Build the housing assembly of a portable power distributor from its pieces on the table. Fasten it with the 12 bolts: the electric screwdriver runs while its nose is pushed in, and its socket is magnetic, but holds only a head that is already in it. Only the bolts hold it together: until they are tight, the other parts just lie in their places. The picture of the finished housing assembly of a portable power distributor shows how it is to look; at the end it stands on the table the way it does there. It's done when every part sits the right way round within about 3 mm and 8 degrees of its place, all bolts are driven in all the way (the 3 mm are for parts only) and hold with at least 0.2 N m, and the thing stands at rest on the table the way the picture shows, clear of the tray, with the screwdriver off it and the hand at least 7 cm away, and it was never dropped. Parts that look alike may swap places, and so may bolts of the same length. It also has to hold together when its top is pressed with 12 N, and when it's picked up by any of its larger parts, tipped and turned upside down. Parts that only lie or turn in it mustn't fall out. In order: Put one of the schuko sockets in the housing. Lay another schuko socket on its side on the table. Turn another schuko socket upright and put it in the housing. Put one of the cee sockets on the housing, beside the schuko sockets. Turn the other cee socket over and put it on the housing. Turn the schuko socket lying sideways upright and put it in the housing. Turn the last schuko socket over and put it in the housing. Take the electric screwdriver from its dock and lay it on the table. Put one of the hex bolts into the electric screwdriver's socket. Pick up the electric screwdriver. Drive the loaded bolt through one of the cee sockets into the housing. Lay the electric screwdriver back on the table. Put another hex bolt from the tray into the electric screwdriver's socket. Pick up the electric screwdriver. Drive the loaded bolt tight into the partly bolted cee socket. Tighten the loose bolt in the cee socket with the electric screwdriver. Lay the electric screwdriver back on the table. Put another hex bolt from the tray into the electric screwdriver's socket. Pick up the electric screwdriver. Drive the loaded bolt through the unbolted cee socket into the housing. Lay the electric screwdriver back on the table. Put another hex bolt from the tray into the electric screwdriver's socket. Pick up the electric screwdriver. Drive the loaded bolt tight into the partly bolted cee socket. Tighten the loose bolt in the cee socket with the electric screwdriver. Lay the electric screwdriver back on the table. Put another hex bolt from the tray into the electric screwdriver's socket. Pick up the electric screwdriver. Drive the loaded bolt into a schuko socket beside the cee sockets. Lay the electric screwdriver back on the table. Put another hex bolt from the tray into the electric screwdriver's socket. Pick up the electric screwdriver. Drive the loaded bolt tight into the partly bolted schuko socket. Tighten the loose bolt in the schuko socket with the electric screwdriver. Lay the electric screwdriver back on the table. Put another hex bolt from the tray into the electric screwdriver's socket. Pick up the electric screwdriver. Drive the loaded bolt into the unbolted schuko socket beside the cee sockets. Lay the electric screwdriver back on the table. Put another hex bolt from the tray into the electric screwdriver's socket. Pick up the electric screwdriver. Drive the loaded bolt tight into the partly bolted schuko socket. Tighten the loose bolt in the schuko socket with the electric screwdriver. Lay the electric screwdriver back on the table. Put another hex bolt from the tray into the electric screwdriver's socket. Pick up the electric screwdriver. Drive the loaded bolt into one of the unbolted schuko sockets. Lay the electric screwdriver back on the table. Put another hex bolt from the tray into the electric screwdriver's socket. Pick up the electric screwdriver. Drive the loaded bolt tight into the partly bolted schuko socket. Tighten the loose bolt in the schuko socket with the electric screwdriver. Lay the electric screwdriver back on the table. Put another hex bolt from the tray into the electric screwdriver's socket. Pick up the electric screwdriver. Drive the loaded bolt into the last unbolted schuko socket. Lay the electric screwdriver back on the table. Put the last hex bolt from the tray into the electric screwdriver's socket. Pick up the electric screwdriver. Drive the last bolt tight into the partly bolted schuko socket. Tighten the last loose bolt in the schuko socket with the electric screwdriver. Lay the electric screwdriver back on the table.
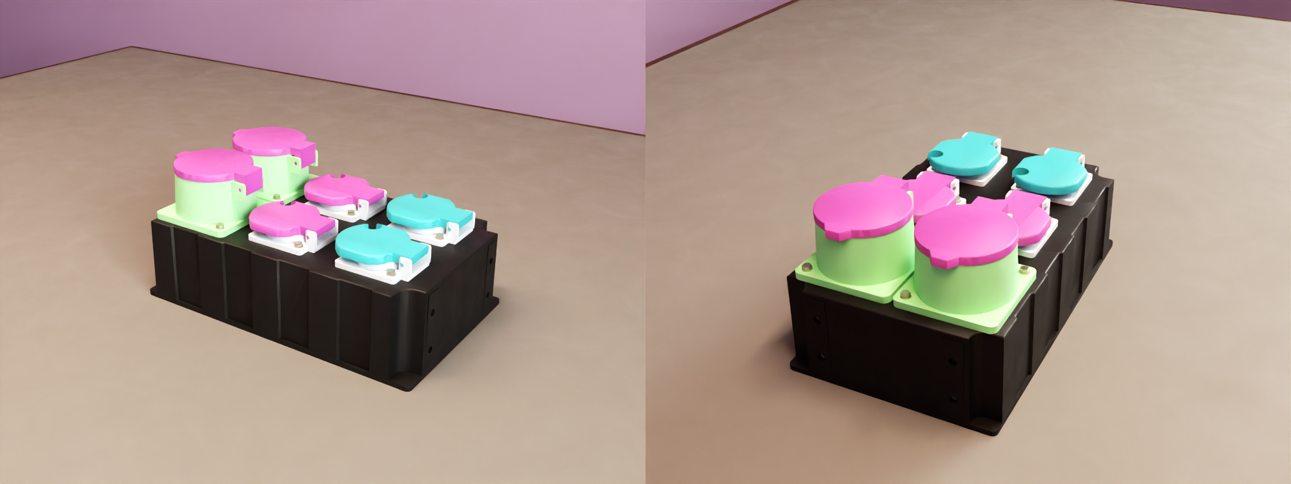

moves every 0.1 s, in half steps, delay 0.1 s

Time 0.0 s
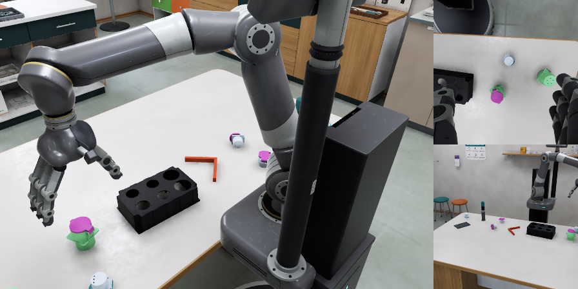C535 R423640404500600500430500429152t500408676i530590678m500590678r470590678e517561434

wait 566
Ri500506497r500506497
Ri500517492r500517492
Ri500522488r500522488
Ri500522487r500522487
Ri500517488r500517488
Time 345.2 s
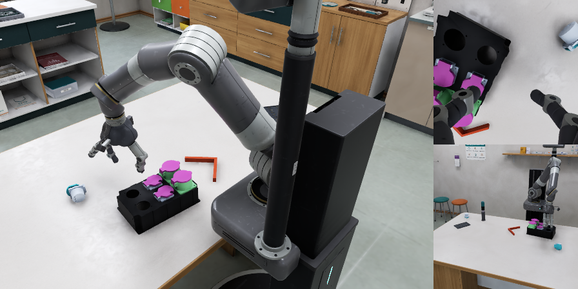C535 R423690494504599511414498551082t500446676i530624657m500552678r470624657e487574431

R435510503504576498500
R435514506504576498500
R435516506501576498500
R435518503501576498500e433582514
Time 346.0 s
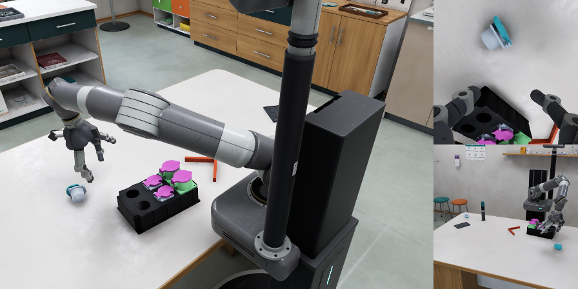C535 R394696496518598501516496599082t500446676i530624657m500552678r470624657e456608433

R438518508498576499500
R440520507498576499500
R447524508497566500500
R454526508497554500500
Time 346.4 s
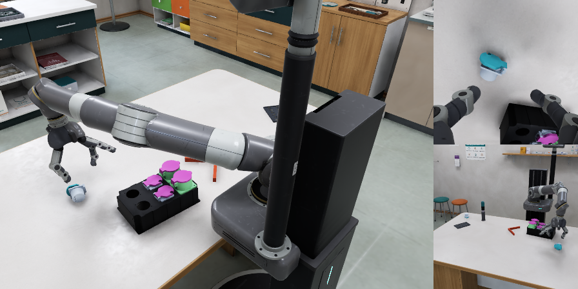C535 R381700497519598490568494573082t500446676i530624657m500552678r470624657e448625447

R466526506497540500500
R479526503499524502500
R490520502499512504500
R497512503e498510493
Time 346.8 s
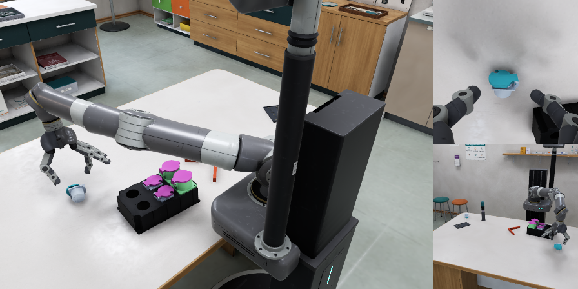C535 R373707498517597483587493548082t500446676i530624657m500552678r470624657e446635458

R500506503
hold
hold
hold
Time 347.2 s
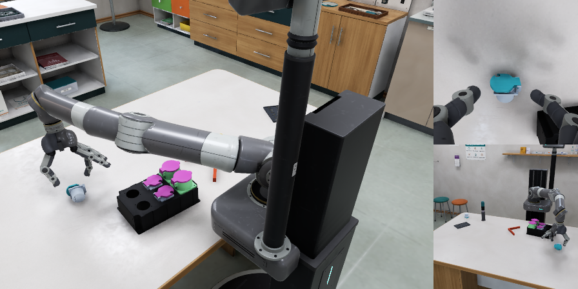C535 R373709498515597483588495547082t500446676i530624657m500552678r470624657e446636457

hold
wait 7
R500502500
R501508498
R503518497
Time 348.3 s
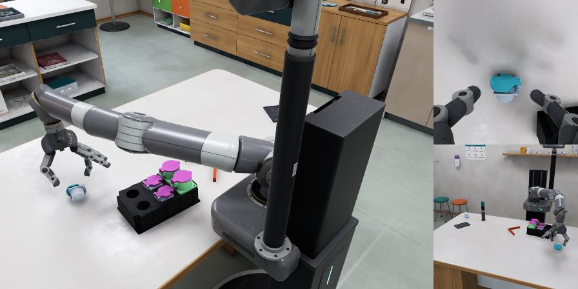C535 R373709498514597483588495547082t500446676i530624657m500552678r470624657e446636457

R504528495
R507538495498500499500
R508540494
R508538494
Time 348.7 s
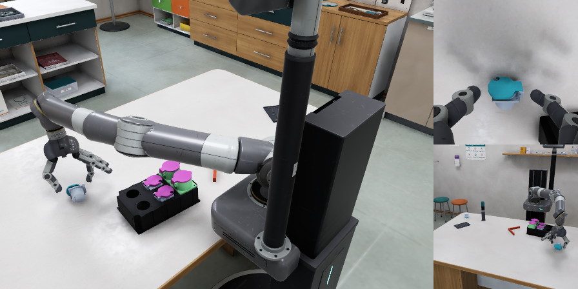C535 R374716497515597482588495547082t500446676i530624657m500552678r470624657e445638455

R508526494
R504516495
hold
hold
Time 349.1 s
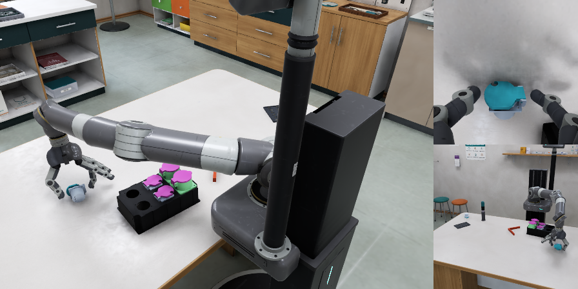C535 R375721496515597482588495547082t500446676i530624657m500552678r470624657e445640453

Rt500503500m500497500
Rt500511500m500489500
Rt500512500m500488500
Rt500512500m500488500
Rt500501500m500498500
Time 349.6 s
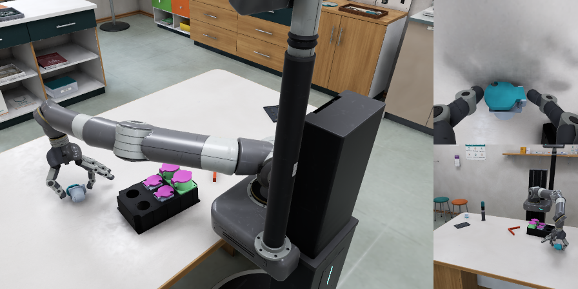C535 R375721496515597482588495547067t500454676i530624657m500544678r470624657e445640453

Rt500504499i500497503m500493499r500497503
Rt500509498i500495505m500485497r500493506
Rt500514497i500492506m500479495r500493506
R500500500t500513498i500492506r500492506
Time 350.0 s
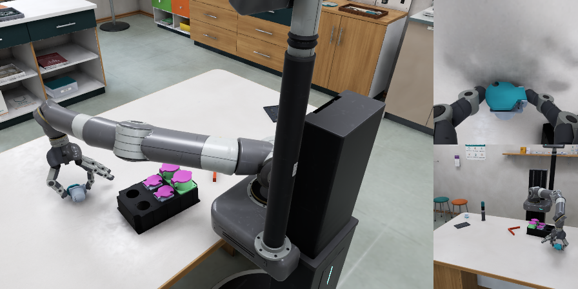C535 R375721496515597482588495547060t500457676i530622659m500540678r470622660e445640453

Rt500515497i500492506m500479495r500492506
Ri500492505r500492506
Ri500492505r500492505
Ri500492505r500492505
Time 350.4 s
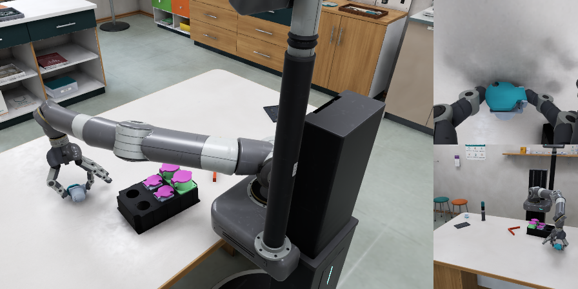C535 R375721496515597482588495547059t500457675i530612667m500539677r470612667e445640453

Rt500514498i500492505r500493504
Ri500492505r500492504
Ri500491504
Ri500493503r500494503
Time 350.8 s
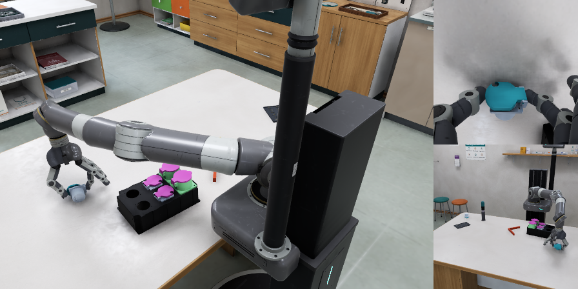C535 R375721496515597482588495547059t500458675i530602673m500539677r470603673e445640453

Ri500495502r500494503
hold
Rr500497501
hold
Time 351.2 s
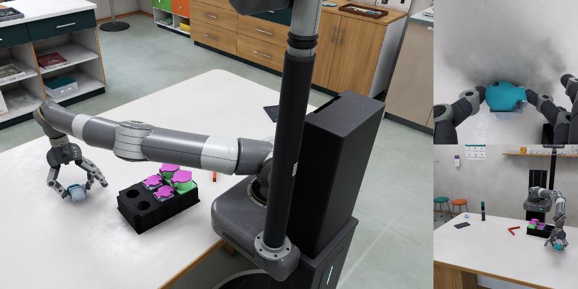C535 R375721496515597482588495547059t500458676i530595676m500539677r470596676e445640453

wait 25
Re502482507
Re504470514
Re506472518
Re506476518
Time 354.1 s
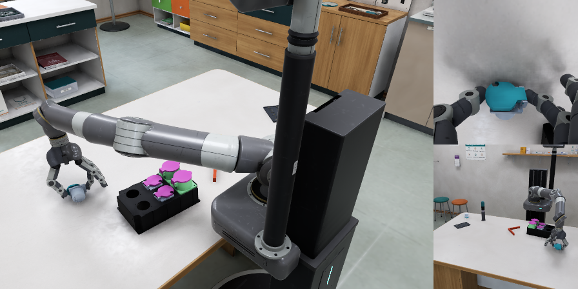C535 R375721496515597482588495547059t500458676i530595676m500539677r470594676e445637454

Re506476518
Re507476519
Re508478522
Re508480522
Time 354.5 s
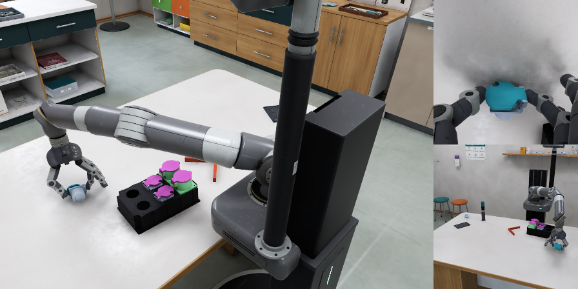C535 R375721496515597482588495547059t500458676i530595676m500539677r470594676e447631458

Re508482522
Re508484522
Re508484525
Re509486526
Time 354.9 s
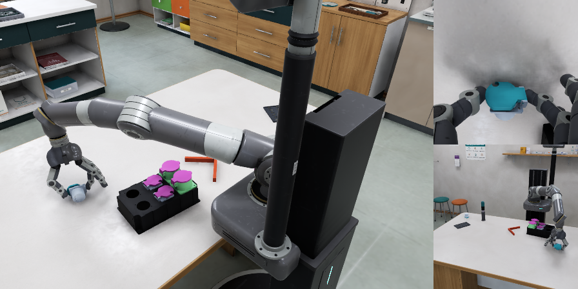C535 R375721496515597482588495547059t500458676i530595676m500539677r470594676e448627463

Re508488525
Re508490525
Re509490526
Re508492525
